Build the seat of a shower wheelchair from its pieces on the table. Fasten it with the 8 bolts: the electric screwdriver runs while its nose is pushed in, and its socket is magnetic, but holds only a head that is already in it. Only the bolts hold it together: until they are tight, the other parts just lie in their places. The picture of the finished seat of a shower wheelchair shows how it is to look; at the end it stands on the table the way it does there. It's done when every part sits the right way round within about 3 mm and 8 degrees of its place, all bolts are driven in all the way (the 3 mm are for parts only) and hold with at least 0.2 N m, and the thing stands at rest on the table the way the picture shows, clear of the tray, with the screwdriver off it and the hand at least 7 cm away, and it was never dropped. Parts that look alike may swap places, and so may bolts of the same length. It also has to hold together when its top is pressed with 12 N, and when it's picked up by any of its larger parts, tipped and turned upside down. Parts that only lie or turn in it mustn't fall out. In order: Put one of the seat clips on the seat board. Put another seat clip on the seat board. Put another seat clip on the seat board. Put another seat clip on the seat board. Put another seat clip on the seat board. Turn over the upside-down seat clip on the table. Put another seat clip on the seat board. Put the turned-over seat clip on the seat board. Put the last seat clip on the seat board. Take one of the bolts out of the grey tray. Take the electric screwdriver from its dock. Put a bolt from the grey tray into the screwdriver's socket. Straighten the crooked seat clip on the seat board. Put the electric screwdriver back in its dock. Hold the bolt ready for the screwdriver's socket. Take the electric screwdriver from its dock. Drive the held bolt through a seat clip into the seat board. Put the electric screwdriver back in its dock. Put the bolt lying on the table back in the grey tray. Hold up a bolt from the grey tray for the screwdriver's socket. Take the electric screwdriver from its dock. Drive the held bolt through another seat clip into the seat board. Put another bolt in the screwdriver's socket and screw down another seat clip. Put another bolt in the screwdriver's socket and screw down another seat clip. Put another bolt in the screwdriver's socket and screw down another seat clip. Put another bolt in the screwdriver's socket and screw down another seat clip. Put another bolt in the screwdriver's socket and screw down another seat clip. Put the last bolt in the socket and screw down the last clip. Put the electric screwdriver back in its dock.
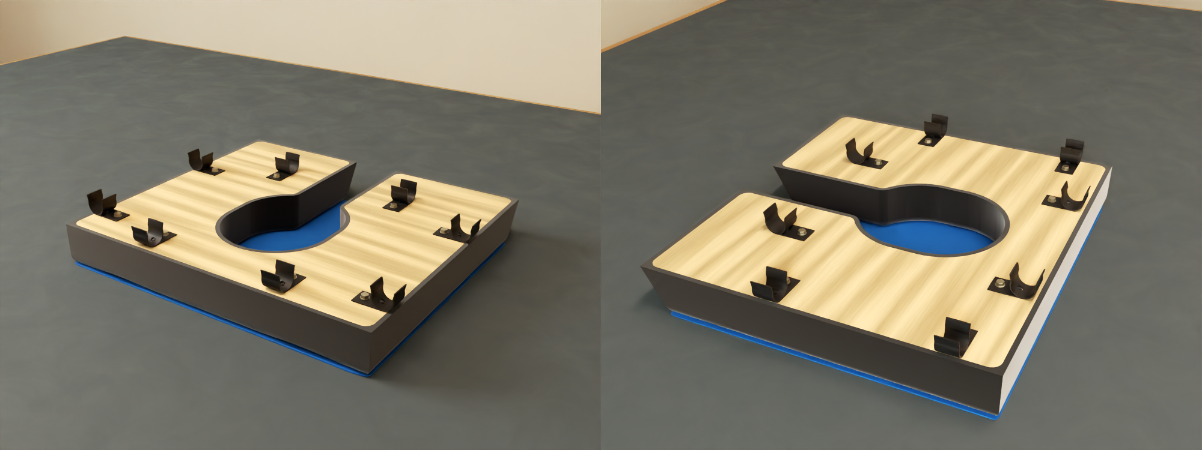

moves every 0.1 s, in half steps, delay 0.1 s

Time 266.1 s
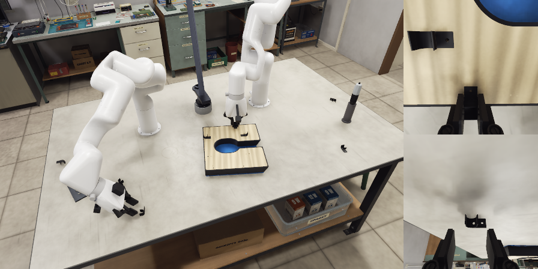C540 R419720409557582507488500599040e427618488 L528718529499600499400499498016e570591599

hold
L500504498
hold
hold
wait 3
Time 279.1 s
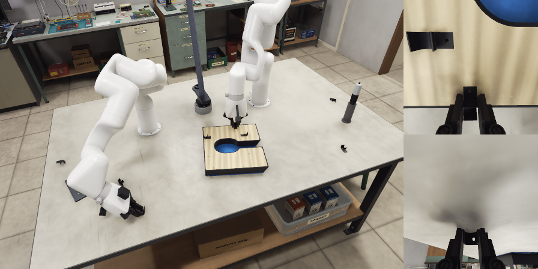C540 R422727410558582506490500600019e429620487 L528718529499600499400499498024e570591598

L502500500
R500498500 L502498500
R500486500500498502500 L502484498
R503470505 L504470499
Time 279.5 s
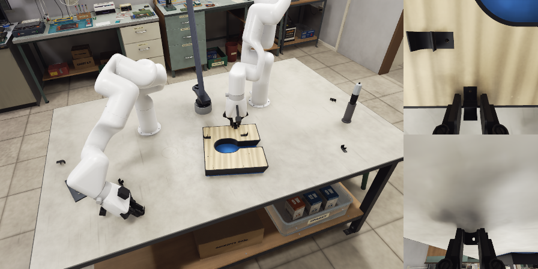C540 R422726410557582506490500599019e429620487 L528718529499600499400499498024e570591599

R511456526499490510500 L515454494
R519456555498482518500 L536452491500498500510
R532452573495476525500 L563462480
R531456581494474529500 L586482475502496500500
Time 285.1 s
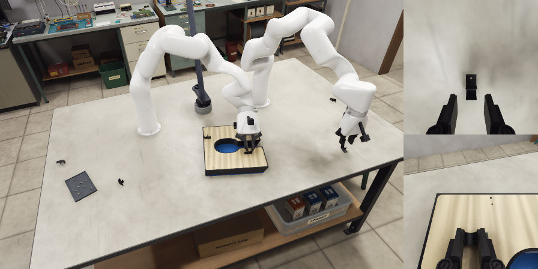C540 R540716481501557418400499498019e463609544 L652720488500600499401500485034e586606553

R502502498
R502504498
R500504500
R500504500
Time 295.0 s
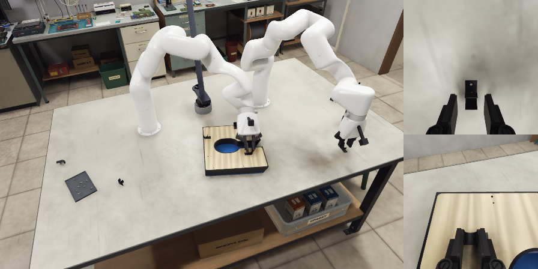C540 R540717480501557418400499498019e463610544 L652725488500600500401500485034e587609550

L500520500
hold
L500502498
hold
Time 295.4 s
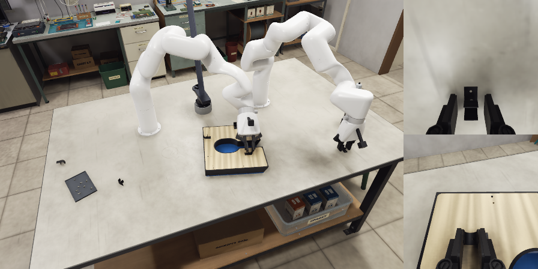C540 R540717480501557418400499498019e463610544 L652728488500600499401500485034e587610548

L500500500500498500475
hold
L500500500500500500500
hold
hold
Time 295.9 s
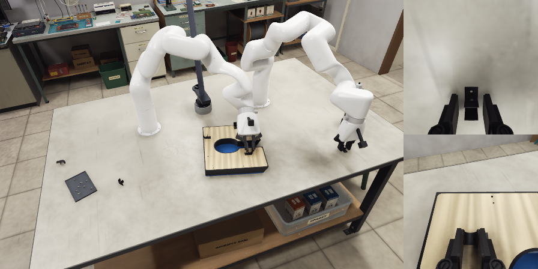C540 R540717480501557418400499498019e463610544 L652728488500600499401500484022e587610548

hold
hold
hold
hold
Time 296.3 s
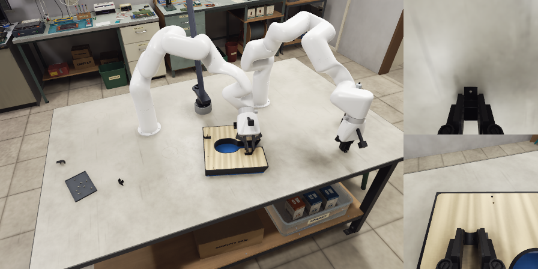C540 R540717480501557418400499498019e463610544 L652728488500600499401500484016e587610548

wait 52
R500500500500500500515
R500500500500500500509
hold
hold
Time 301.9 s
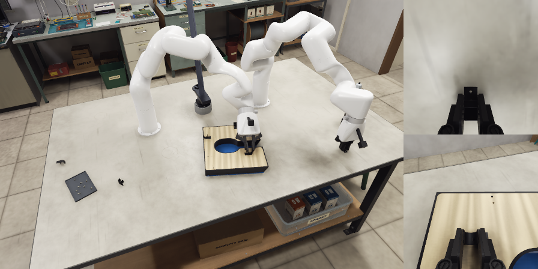C540 R540717481501557418400499498026e464610544 L652728488500600499401500484016e587610548

R500498498 L500498500
R500486500 L498488500
R498470500 L496472501
R494452499508500499500 L475456507
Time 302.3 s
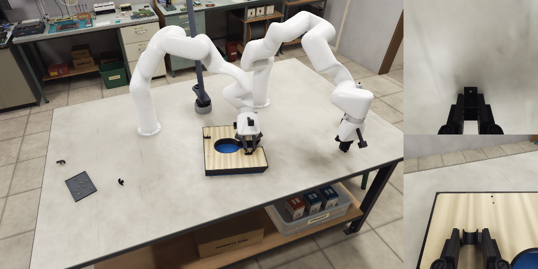C540 R540715480501557418400499498028e462608544 L651727488500600499401500484016e586608550

R484446496518500500506 L447450515500502500500
R476452485526502500500 L421448520
R466474479536502503500 L412450526502502500500
R459486474540502501500 L401456529502502500500
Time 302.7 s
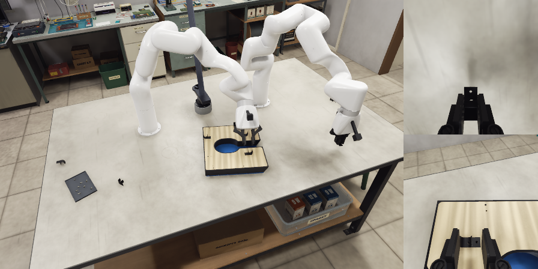C540 R536706479501567426400499499030e452601540 L640717491500600499401500485016e580599562

R460486468540500499500 L397464528
R459490472542500500500 L394474526502504500500
R457488472542500500500 L394480524
R443486472542504500500 L388482525
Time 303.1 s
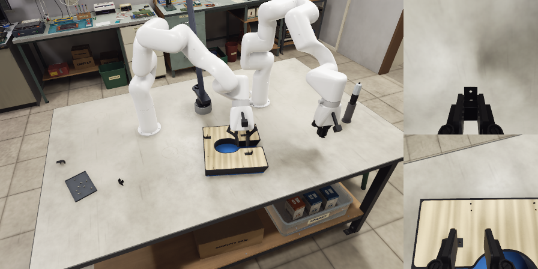C540 R527703473500587451400499499034e442597535 L616709497500600499401500488016e576593578

R427488474540506501500 L394484526500502500500
R408488477538508499500 L396488524
R396488480534510499500 L398496522500504502500
R384492480529514498500 L392498526
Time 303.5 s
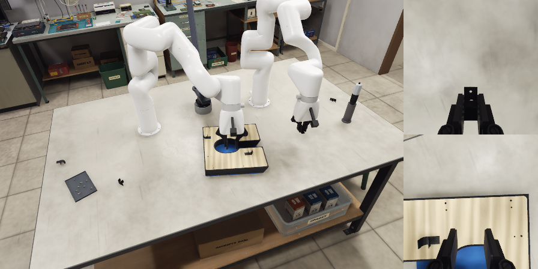C540 R512701470499596473400499503034e431593534 L597707502500600499401500488016e575591591

R385494482522514499500 L393498528502502500500
R381498484518516498500 L387498527
R390500489514516500500 L392502526502502500500
R390500493510516499500 L392502526500504502500
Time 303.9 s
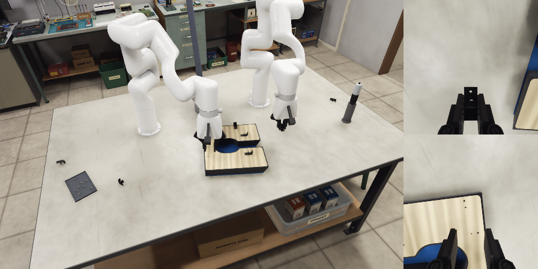C540 R490700467498599488401500512034e419591537 L575707507501600500401501490016e575591598

R386498493506516499500 L394502526
R385498497504516499500 L398502526500502502500
R381502500504516501500e435504534 L395500528500504502500
R379500500504516501500 L391500528
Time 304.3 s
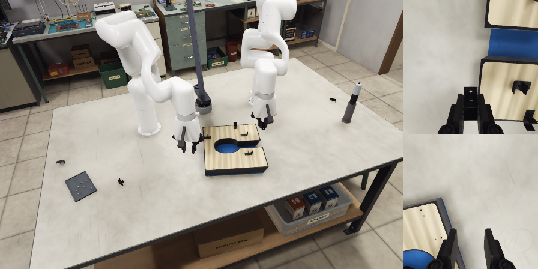C540 R466700466498600492403500524034e406591545 L553707513500600500400500492016e574591601

R381498498504516501500 L392502526
R390498495504516501500 L394504524502502500500
R390498495504518501500 L394506524
R385498497502518500500 L392506526500504502500
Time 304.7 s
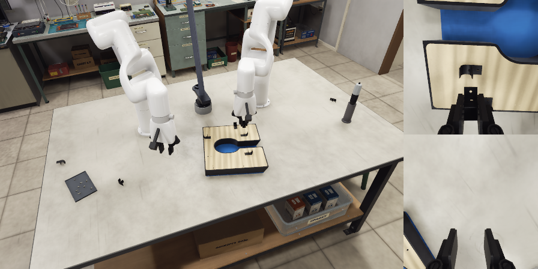C540 R442699465498600495406500535034e396593553 L531708519500600500400500494016e571590597

R385498497502516500500 L398508526
R384500494502516500500e481512534 L396510526
R383500496502516500500 L398514526500502500500
R383502498502516500500 L402518523500504500500
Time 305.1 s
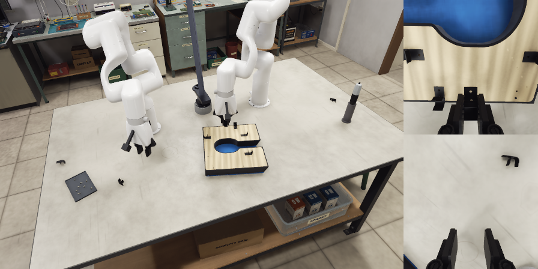C540 R419699465498600497411500546034e392596561 L510710524500600500400500495016e565591591

R387504499502516500500 L414522521
R389504497504518501500 L444526515
R388502493504518501500 L475528507
R392496491502516500500e504494484 L498520500
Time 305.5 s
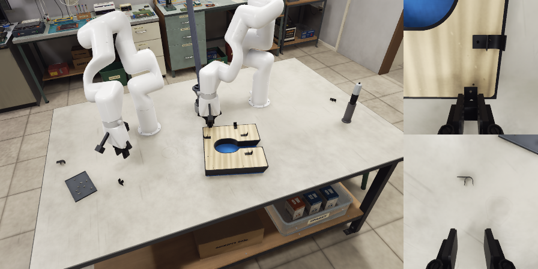C540 R396700464499600499417500556034e394595562 L495714528500600500400500497016e559592583

R390496495502516500500
R391500497502518498500
R391506501502518498500
R390506507504520499500
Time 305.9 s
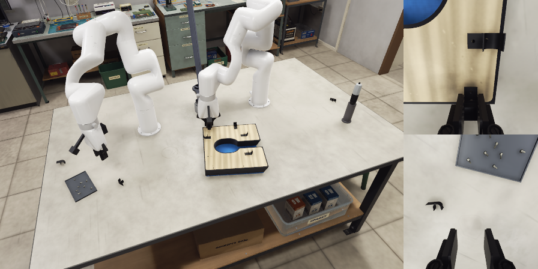C540 R373700464500600501425500566034e395594556 L495716528500600500400500497016e558592583

R394502510505520497500e511492451
R401506513505520495500
R409512516505520495500
R415512517505518495500e583496364
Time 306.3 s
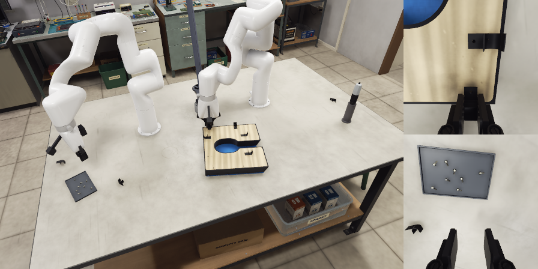C540 R352701466504600504434500575034e399592543 L495716528500600500400500497016e558592583

R413508516505520497500e595514333
R416510513505520495500
R418522525508524489500
R419530535508528485500
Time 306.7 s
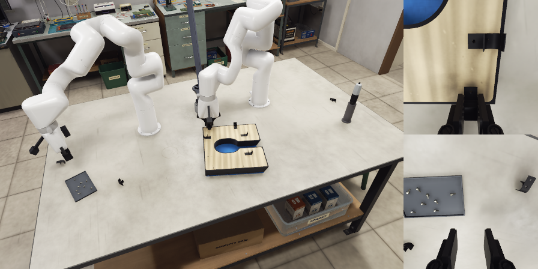C540 R335703469509599507446499584034e410597513 L495716528500600500400500497016e558592583

R425534544509532481500
R426534553509534479500
R437538548507530481500
R446544539504526484500
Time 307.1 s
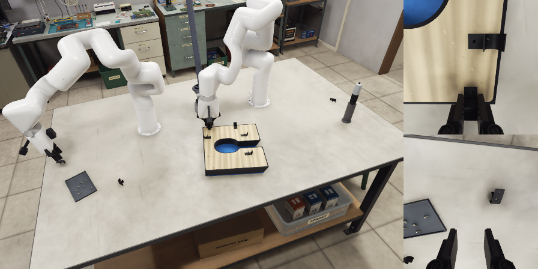C540 R320710478524596510465499594034e397609498 L495716528500600500400500497016e558592583

R464546529502520488500
R486538514501510494500
R497526504
hold
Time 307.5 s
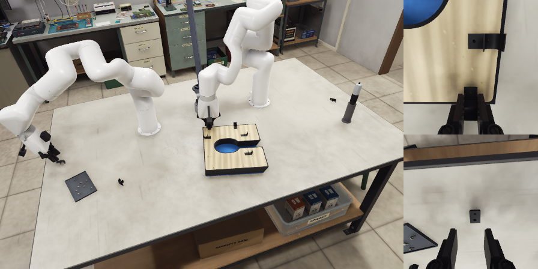C540 R314718483532594508476500597034e389615495 L495716528500600500400500497016e558592583

R500502502
hold
hold
hold
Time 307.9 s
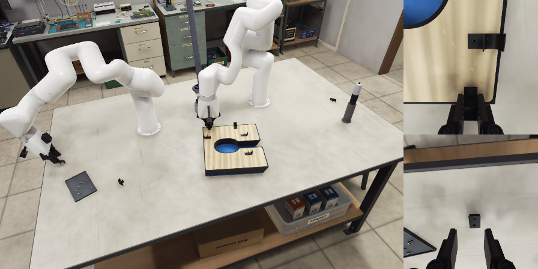C540 R314719483532594508476500597034e389615495 L495716528500600500400500497016e558592583

hold
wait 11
L502500500500500502500
L504504501
L502510500
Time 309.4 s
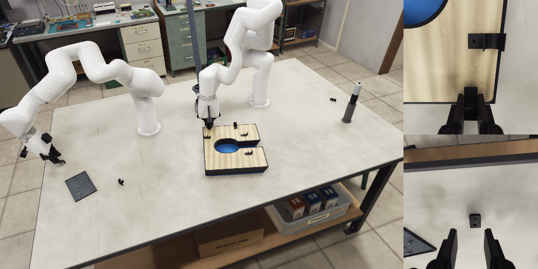C540 R314719483532594508476500597034e389615495 L495716528499600500400499497016e559592583

L502514502
L502510502
L500506502
L500506502
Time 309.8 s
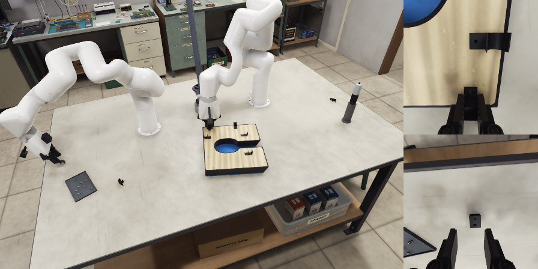C540 R314719483532594508476500597034e389615495 L495718528499600500400499497016e558593582

L500508500
hold
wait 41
R497506504500496500500
R497514508500492500500
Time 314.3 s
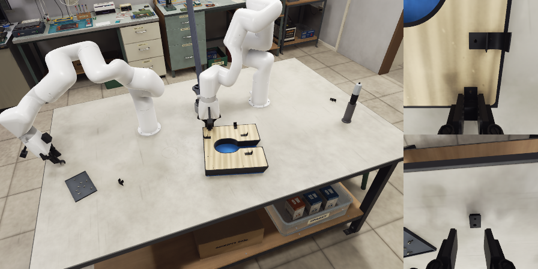C540 R314719483532594508476500597034e389615495 L495718528499600500400499497016e558593582

R499524508500492500500
R503528505500494500500
R505528505500496500500
R505524505
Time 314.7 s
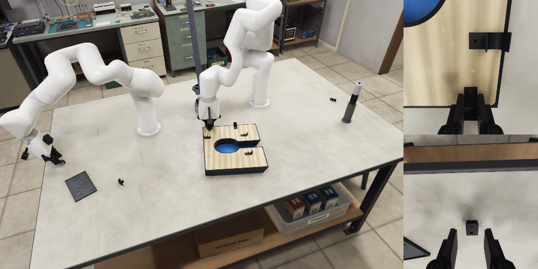C540 R314725484532594510470500596034e388617494 L495718528499600500400499497016e558593582

R501514504
R502508500
hold
R500500500500500500475
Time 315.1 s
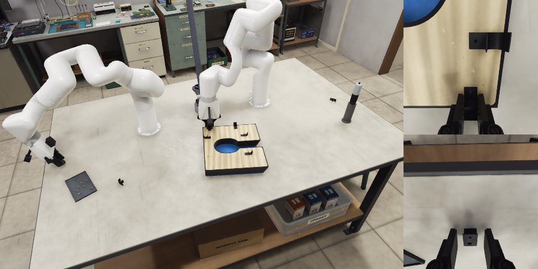C540 R314727485532594510470500596034e388617493 L495718528499600500400499497016e558593582

hold
hold
hold
hold
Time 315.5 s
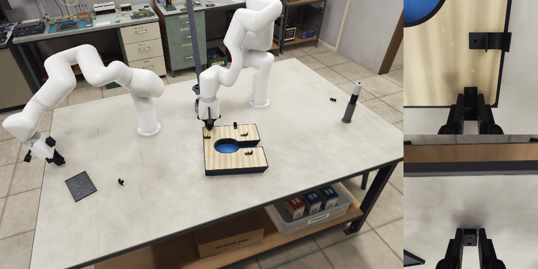C540 R314727485532594510470500596016e388617493 L495718528499600500400499497016e558593582

hold
hold
hold
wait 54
L502506500500500500515
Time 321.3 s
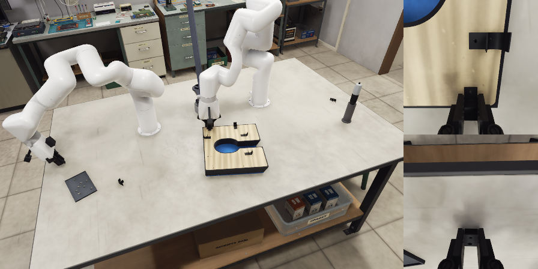C540 R314727485532594510470500596016e388617493 L495718528499600500400499497016e558593582

L502506500500500500508
hold
hold
hold
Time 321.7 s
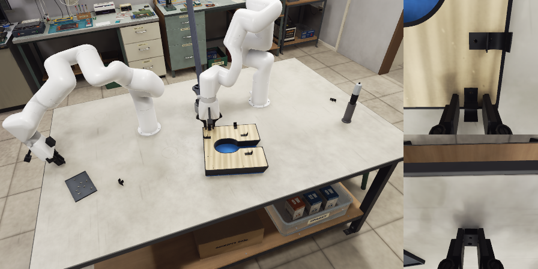C540 R314727485532594510470500596016e388617493 L496719528499600500400499497024e558593582

hold
R500498500500498500500
R500490500497494504500 L498490502
R500478500497488510500e527480506 L498474502
R502472500491476521500 L506450501
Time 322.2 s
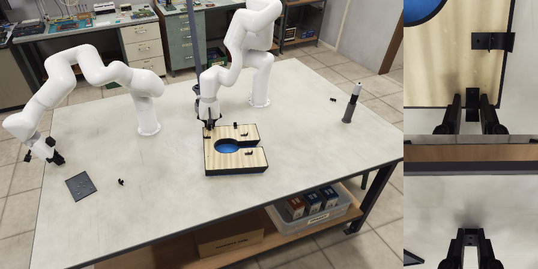C540 R314725485528595510467500594016e390615494 L495717528499600500400499497024e559592584

R504476501486460532500 L522434501502502500516
R504482503478450541500 L550432507506506501500
R506488501472444543500 L577440512510508499500
R506494503466440542500 L597448515510508499500e562500567
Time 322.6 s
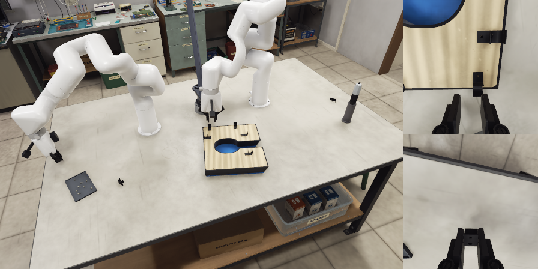C540 R315721485506600503442501582016e401603504 L502705529499600502400499500034e568591596

R503498505460440539500 L600452520510510499500
R503500506461446533500e473464595 L596464521512510500500
R501498506464454525500e467478576 L582474521510508497500
R501498504465456519500 L578482521510508497500
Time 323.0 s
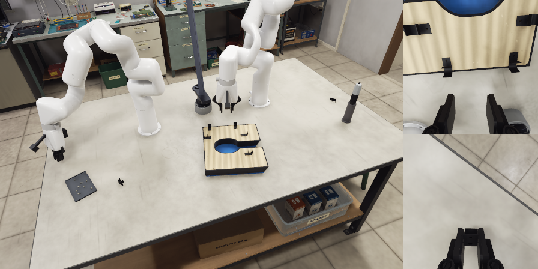C540 R316721486485595471412501548016e397596522 L523696534499600509400498507040e579592609

R499502504464456515500 L578486521508508497500
R497504504460452513500 L584490521510508497500
R496504501454450510500e455512508 L587490526510508497500
R496506501449444507500 L597490527510508497500
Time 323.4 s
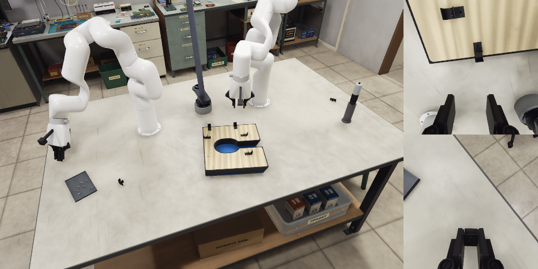C540 R316721486488584446402500522016e391596526 L537694537500599514401498512040e585596619

R495510503449446503500 L603490532510510497500
R497512506456450498500 L606492535511510495500
R497514506466462495500 L606494535511510495500
R499516504476474495500 L608498535511510495500e505522539
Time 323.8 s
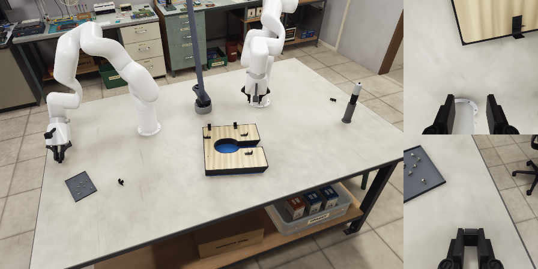C540 R315723486510562422401499487016e375605523 L558692544502598520402498518040e588601630

R502518502486484496500 L610500535513510496500
R500516502492492497500 L610500535511510495500
R500512500496496497500 L612500535511512495500
L610500535511512495500
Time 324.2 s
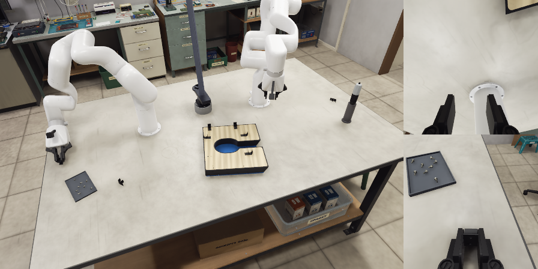C540 R314726486519554418403500477016e368610522 L580692551505596527403498525040e586606638

L608500535511510493500e486504512
R500500502 L611496533509510493500
L609498533509510493500
L613502531511510493500
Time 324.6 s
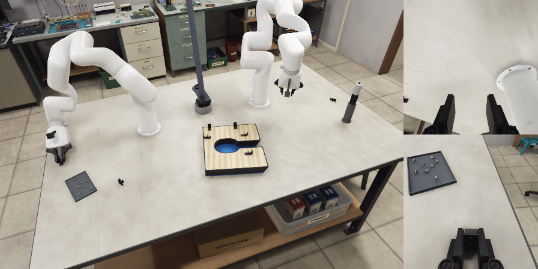C540 R315726486520554418403500476016e368610522 L602692558510594533405498532040e583606640

L613508531511510493500
L611510531511512493500e497484477
L611512533511512493500
L611516531509512491500
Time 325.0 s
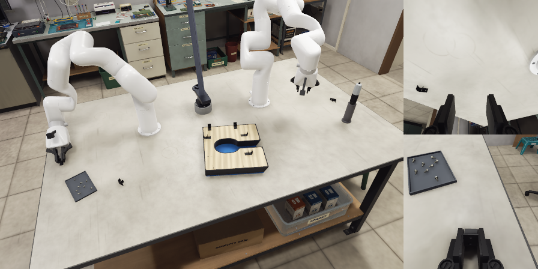C540 R315726487520554418403500476016e368610522 L624693564515591539408498539040e582603635

L613522533509510491500
L610530539509512493500e506478456
L607536541509512493500
L600548538507512493500
